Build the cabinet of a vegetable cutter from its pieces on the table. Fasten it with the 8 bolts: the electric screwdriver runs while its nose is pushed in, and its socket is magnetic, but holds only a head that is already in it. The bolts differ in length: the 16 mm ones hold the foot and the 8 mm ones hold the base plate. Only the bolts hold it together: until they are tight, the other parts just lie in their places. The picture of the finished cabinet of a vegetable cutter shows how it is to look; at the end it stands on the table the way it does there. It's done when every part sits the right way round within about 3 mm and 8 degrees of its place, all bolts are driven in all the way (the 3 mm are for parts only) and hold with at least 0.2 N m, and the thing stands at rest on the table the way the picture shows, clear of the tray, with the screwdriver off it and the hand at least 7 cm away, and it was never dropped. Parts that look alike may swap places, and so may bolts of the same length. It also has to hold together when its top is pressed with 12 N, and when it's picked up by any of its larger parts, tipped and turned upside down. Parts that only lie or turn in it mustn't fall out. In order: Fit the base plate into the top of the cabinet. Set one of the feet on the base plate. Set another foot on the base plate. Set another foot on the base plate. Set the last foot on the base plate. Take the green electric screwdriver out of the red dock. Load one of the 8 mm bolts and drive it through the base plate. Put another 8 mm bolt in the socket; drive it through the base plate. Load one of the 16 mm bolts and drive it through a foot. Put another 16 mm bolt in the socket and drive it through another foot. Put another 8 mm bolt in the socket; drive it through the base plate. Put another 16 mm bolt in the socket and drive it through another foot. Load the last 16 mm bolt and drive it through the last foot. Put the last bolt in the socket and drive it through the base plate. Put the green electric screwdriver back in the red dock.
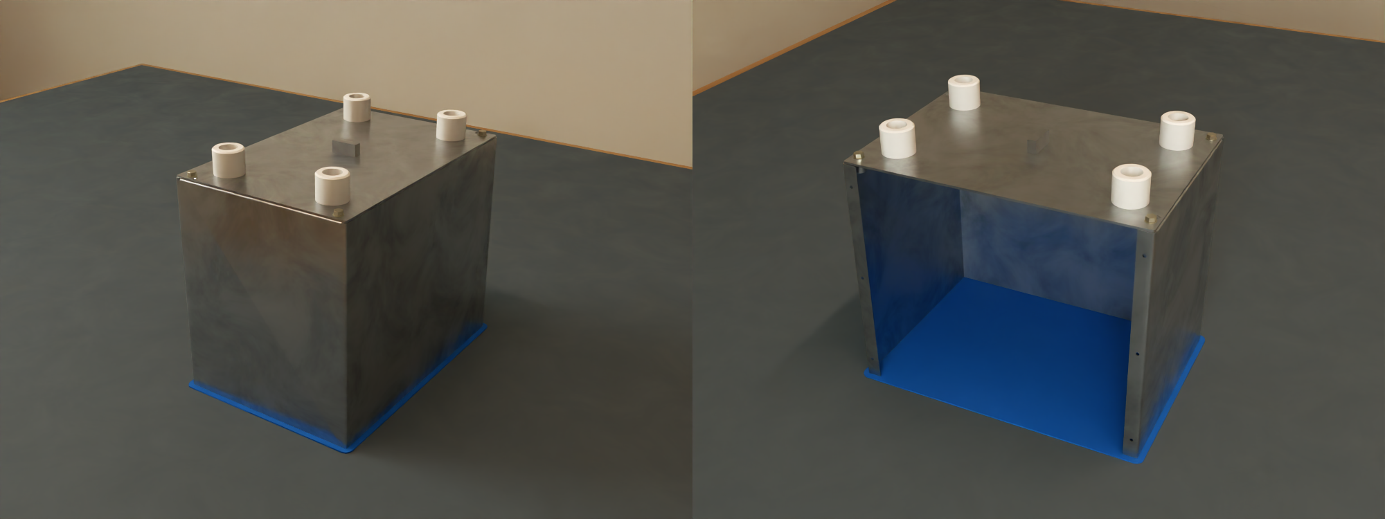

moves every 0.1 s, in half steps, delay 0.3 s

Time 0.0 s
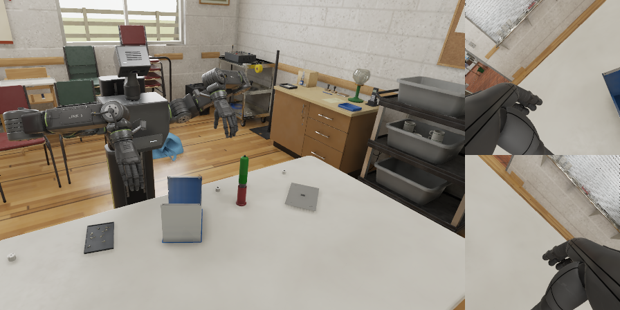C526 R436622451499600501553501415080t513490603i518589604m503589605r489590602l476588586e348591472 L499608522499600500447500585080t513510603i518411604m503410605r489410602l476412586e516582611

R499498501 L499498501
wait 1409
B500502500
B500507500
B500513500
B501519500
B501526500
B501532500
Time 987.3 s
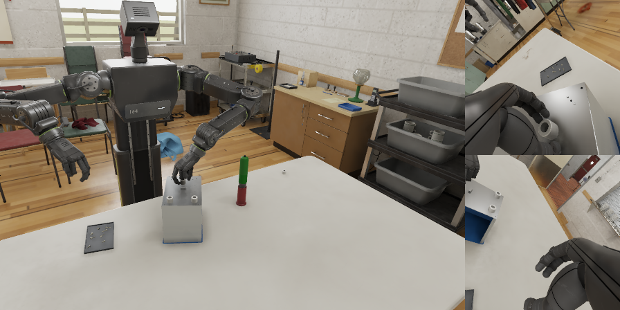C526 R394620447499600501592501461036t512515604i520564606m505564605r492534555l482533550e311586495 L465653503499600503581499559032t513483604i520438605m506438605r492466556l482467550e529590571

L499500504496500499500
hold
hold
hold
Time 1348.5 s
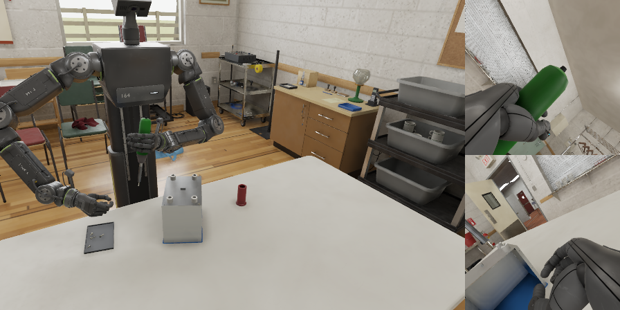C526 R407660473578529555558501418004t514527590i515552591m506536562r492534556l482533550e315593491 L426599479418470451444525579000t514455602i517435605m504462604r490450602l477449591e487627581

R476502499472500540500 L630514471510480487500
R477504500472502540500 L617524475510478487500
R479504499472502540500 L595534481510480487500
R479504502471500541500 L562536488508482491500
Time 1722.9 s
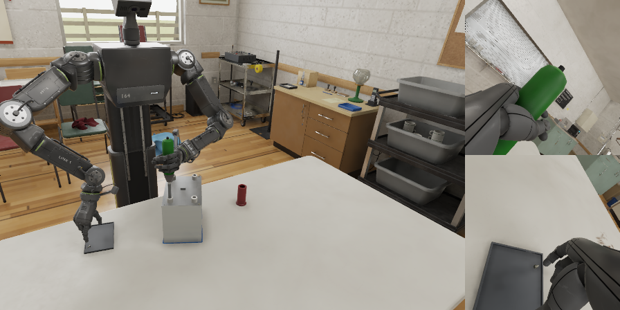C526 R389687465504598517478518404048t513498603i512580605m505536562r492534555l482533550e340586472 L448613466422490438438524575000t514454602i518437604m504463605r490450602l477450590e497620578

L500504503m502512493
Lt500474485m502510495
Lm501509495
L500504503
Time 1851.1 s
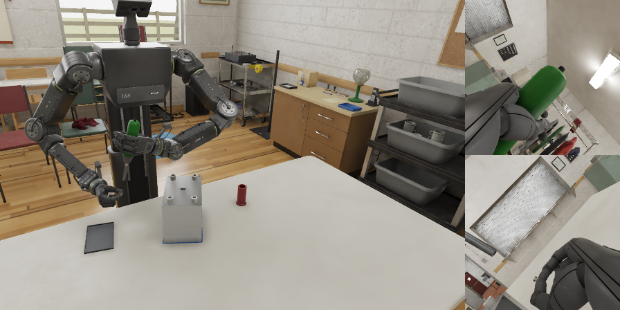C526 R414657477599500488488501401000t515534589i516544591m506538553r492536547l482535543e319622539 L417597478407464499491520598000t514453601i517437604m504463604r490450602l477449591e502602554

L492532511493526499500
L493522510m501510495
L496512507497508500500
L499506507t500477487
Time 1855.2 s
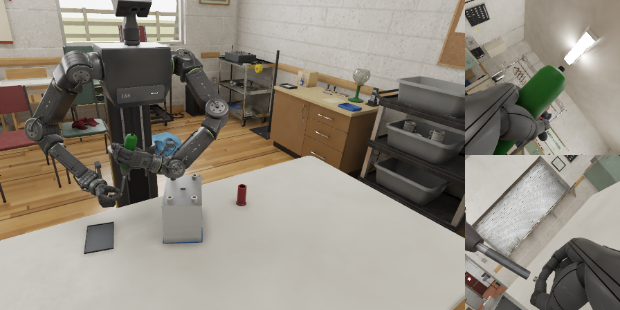C526 R414657477599500488488501401000t515534589i516544591m506538553r492536547l482535543e319622539 L415610482412465532523528593000t514453601i517437604m504463604r490450602l477449591e494598544

R500494506
R501494504500500500500
R503492503500494500500
R501492501500492500500
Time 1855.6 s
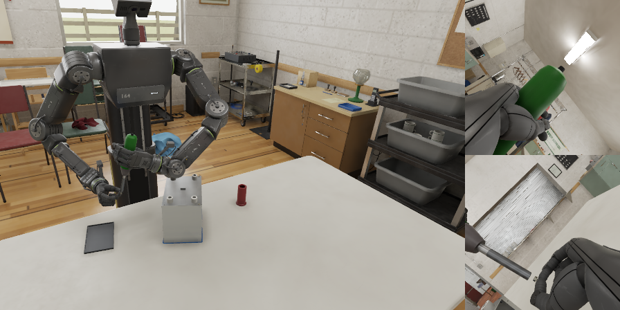C526 R414656478598500482482499402000t515534589i516544591m506538553r492536547l482535543e321623543 L415610482412465532523528593000t514453601i517437604m504463604r490450602l477449591e494598544

R501492501500492500500
R501494501503492500500
R503494503503492500500
hold
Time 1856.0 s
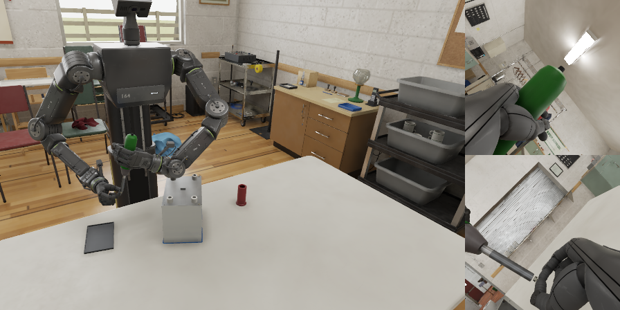C526 R414655478599500484484499401000t515534589i516544591m506538553r492536547l482535543e320623542 L415610482412465532523528593000t514453601i517437604m504463604r490450602l477449591e494598544

R501496501500498500500
R500496503499504501500
Lt500477487
R501498504500500500500
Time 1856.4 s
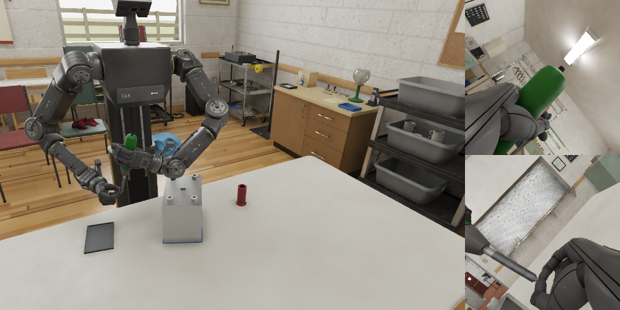C526 R415655478599500488488501401000t515534589i516544591m506538553r492536547l482535543e319622540 L415610482412465532523528593000t514453601i517437604m504463604r490450602l477449591e494598544

hold
hold
hold
hold
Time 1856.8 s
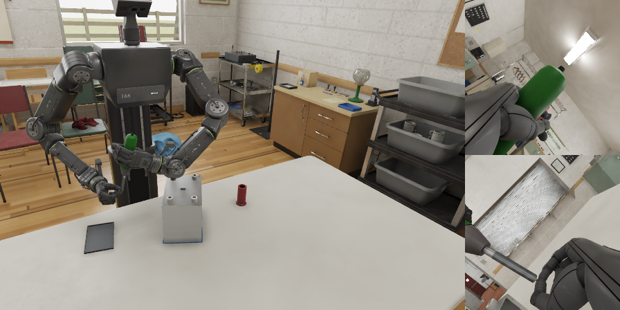C526 R415655478599501487487501401000t516534589i516544591m506538553r492536547l482535543e319622541 L415609482412465532523528593000t513454602i517437604m504463604r490450602l477449591e494598544

hold
Lt500476486
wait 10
Lt500477487
hold
hold
hold
hold
hold
hold
Lt500476486
hold
hold
hold
hold
hold
hold
hold
Lt500477487
hold
hold
hold
hold
hold
hold
Lt500476486
hold
hold
hold
Lm501511494
hold
hold
Lm501510495
hold
Lt500477487
Lm501511494
hold
Lm501510494
Lt500476486
Lm501510495
Lm501510495
hold
hold
R500500503t500503499i500497499 Lm501511494
Rt500501500i500499500
Rt500499500i500501500
Rt500498500i500502500 Lm501510495
Rt500497500i500503500
Rt500497500i500503500
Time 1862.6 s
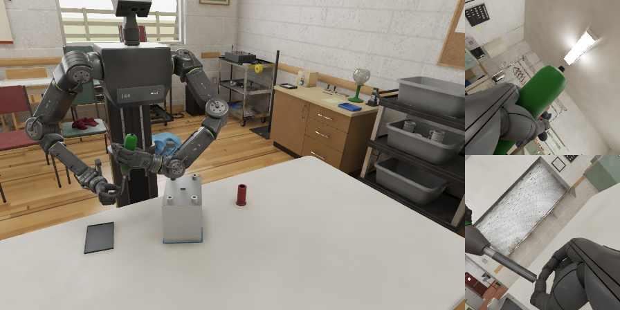C526 R415655478599500488488501401000t515534590i516544591m506538553r492536547l482535543e319622540 L415610482412465532523528593000t513453601i517437604m504463604r490450602l477449591e494598544

Rt499497500i499504500m500499503r500500502l500500501 Lt500477487m501511494
Rt499497500i499504500m500500505r500499503l500498505
Ri499503501m500500505r500498506l500499504
Rm500500505r500499503l500499502 Lm501510495
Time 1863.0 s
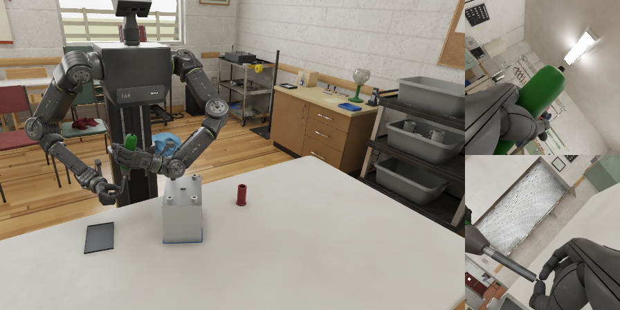C526 R415655478599500488488501401000t515531590i516547591m506538553r492536547l482535543e319622540 L415610482412465532523528593000t514453601i517437604m504463604r490450602l477449591e494598544

Rt500499501m499499504l501499502 Lt500476486
Rm499500502r500500502l501499502
Rm500500502 Lm501510494
R497500503 Lm501511494
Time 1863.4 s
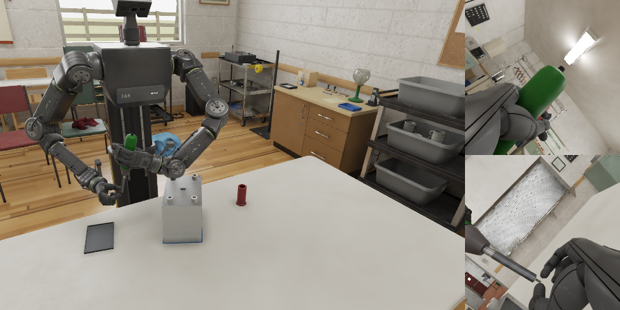C526 R415655478599500488488501401003t515528590i515551592m506537559r492534552l482533547e319622540 L415610482412465532523528593000t514454602i517437604m504463604r490450602l477449591e494598544

R492502503r500500502l500500501 Lt500477487m501512493
R480506503 L501494504m501511494
R470508496 L503490503m501510495
R464504476r500500501 L506478503t500476486m501509495
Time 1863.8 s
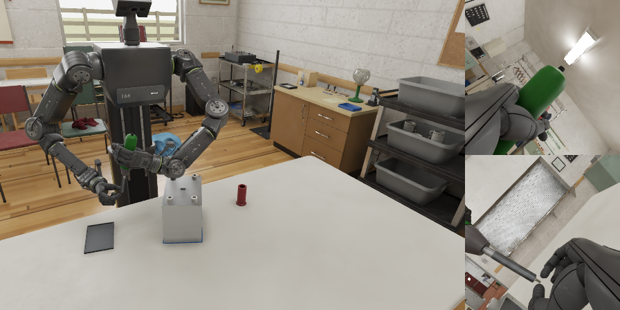C526 R414655478599500488488501401004t515528591i515551592m506537562r492534554l482532549e319622540 L415610482412465532523528593000t514453601i517437604m504463604r490450602l477449591e494598544

R467496454 L511466500499498499500
R475490434 L523452494499492493500m501511494e534466505
R485488427 L541448487498486487500m502512493
R494490441 L566454475498478482500
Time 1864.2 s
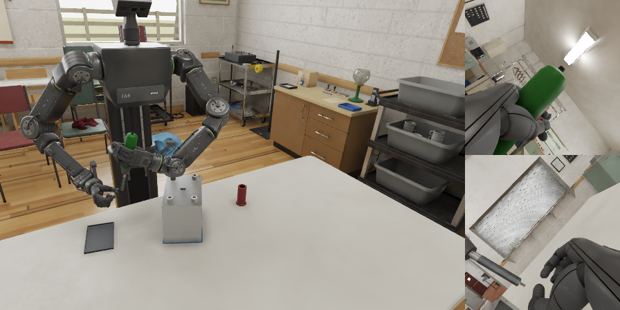C526 R410656476599500488488501401004t515528591i515551592m506537562r492534555l482532550e316620538 L415608482412465532523528593000t513453601i517437604m504463604r490450602l477449591e494598544

R498496462 L587470465500470477500m501510495
L603494458500466475500m501510495
R501498496 L603518455500464472500
L589536461500468475500t500477487m501510495
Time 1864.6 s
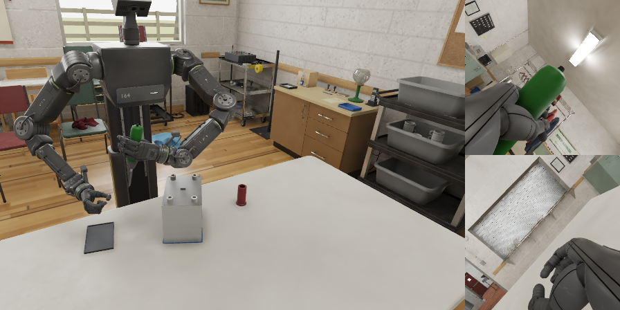C526 R407655464599500488488501401004t515528591i515551592m506537562r492534555l482532550e315618530 L422601479407471524516527595000t513453601i517437604m503464603r490450602l477449591e501592546

L565548471498472479500
L538548484500482486500
L520542494500488492500
L507528501
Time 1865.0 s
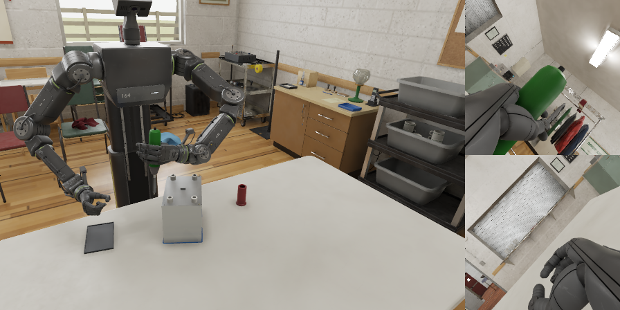C526 R407655463599500488488501401004t515528591i515551592m506537562r492534555l482532550e316618528 L438604471401485505501525597000t514453601i517437604m504463604r490450602l477449591e508588551

L503516503
hold
L500498503500500497500
hold
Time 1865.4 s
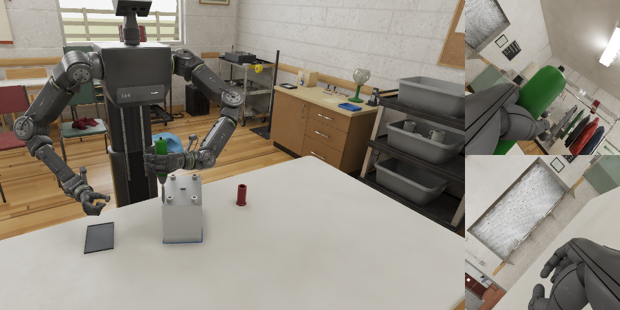C526 R407655463599500488488501401004t515528591i515551592m506537562r492534555l482532550e316618528 L442611469401490499496525597000t513454602i517437604m504463604r490450602l477449591e508591553

hold
Lt500476486
hold
hold
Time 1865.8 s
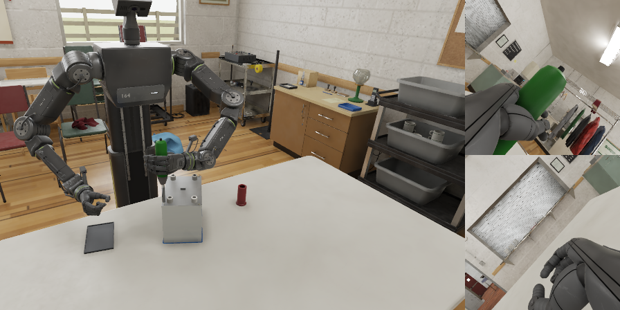C526 R407655463599500488488501401004t515528591i515551592m506537562r492534555l482532550e316618528 L442612469401490498496525597000t513454602i517437604m504463604r490450602l477449591e508591553

hold
Lt500477487
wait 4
Lt500476486
hold
hold
hold
Lt500477487
hold
hold
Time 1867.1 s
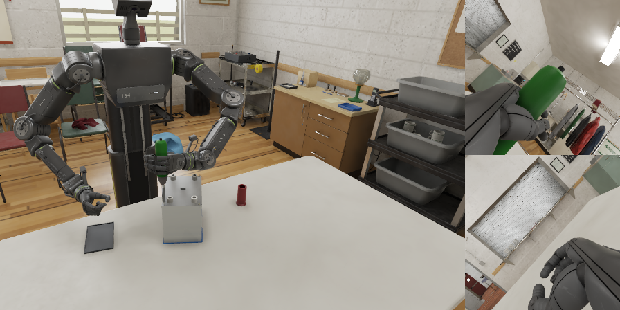C526 R407655463599500488488501401004t515528591i515551592m506537562r492534555l482532550e316618528 L442612469400490498496525597000t514453601i517437604m504463604r490450602l477449591e508591553

Lm501510494
hold
Lt500476486
hold
Lm501510495
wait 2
L501498504
hold
L503500506e501494496
L503502506t500477487
L500504506
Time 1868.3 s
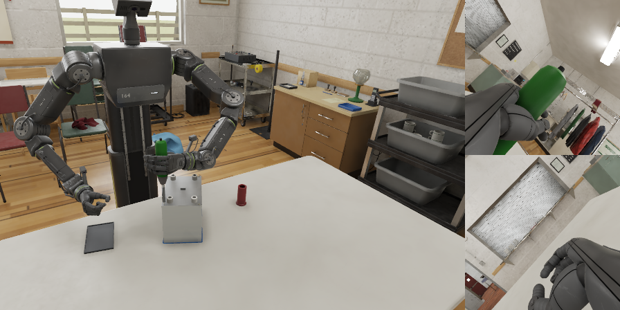C526 R407655463599500488488501401004t515528591i515551592m506537562r492534555l482532550e316618528 L442612469400490498496525597000t513453601i517437604m504463604r490450602l477449591e508591553

L500504506
L499504504m501510495
L500504503t500476486
L500504503
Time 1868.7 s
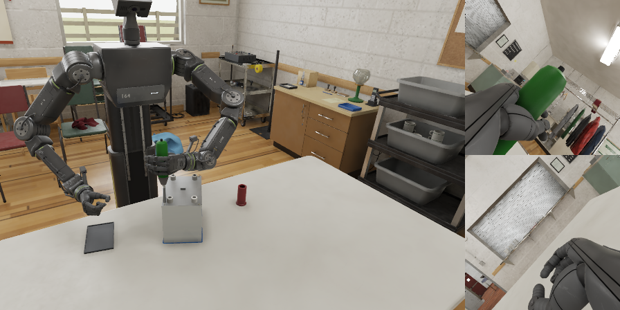C526 R407655463599500488488501401004t515528591i515551592m506537562r492534555l482532550e316618529 L442613469400490498496525597000t513454602i517437604m504463604r490450602l477449591e508590552

hold
Lm501511494
Lt500477487
Lm501510494
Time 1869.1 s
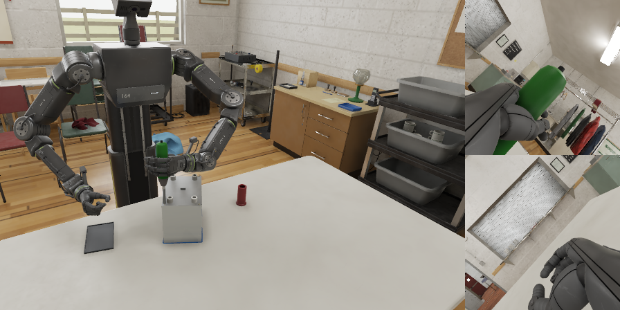C526 R407655463599500488488501401004t515528591i515551592m506537562r492534555l482532550e316618529 L442614469400490498496525597000t513453601i517437604m504463604r490450602l477449591e508591552

hold
Lm501510495
Lt500476486m501510495
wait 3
Lt500477487m501511494
hold
hold
Lm501510495
Lt500476486
hold
hold
Lm501511494
Lt500477487
hold
Lm501510495
hold
Lt500476486
Lm501510494
Lm501511494
Lm501512493
L501500504m501511494
L499502504m501510495
L499504504m501509495
L500506503t500477487m501510495
L501508504m501512493
L503510503
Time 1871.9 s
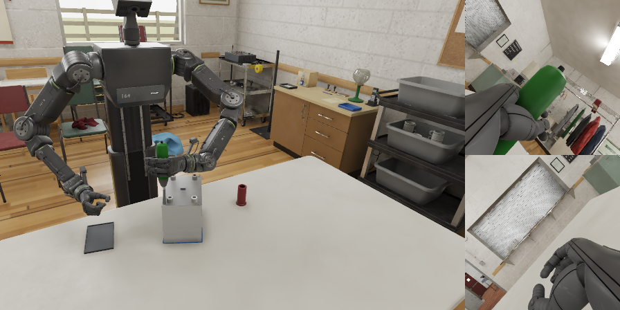C526 R407655463599500488488501401004t515528591i515551592m506537562r492534555l482532550e316618529 L442615469400490498496525597000t514453601i517437604m504463604r490450602l477449591e508591552

L503510503m501510495
Lt500476486m501509495
hold
Lm501511494
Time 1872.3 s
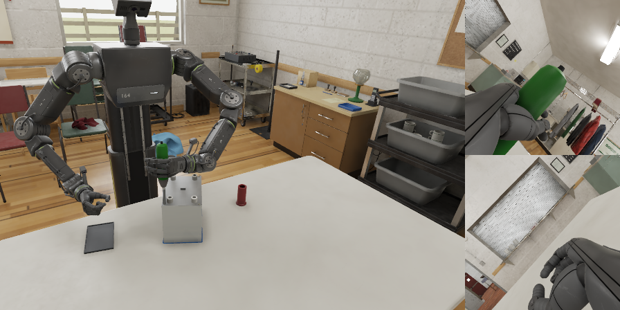C526 R407655463599500488488501401004t515528591i515551592m506537562r492534555l482532550e316618528 L442615469400491498496525597000t514454602i517437604m504464603r490450602l477449591e507592552

Lm502513493
Lm501512493
Lm501510495
hold
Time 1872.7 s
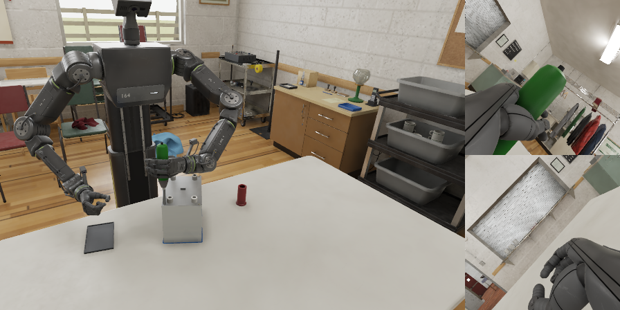C526 R407655463599500488488501401004t515528591i515551592m506537562r492534555l482532550e316618528 L442616469400491498496525597000t514453601i517437604m504464603r490450602l477449591e507592552

Lm501509496
Lm501509495
L501504501t500477487
Lm501510494
